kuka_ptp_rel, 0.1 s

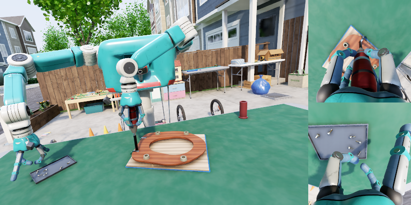R joints 61 73 -93 84 -87 53 -62, 443 -470 43, 0 0 -100, -8 -100 0, 9, tips 0 -11 111, 96 0 108, 0 12 111, -92 0 112. L joints 99 9 -101 68 -72 63 -41, 447 -62 154, 0 -4 -100, -42 -91 4, 28, tips 0 24 122, 17 0 122, 0 -18 123, -24 0 122. Torso joints 485. Base. Camera 1055 -23 382, -96 8 -25, 12 99 -12

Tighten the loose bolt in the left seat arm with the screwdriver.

R: PTP_REL {A1 -0.06, A2 -0.13, A3 -0.01, A4 -0.16, A5 0.01, A6 -0.04, A7 -0.04}
R: GRIP(9.7)
L: PTP_REL {A1 0.09, A2 -0.48, A3 0.16, A4 -0.50, A5 0.12, A6 0.21, A7 0.01}
L: GRIP(13.0)
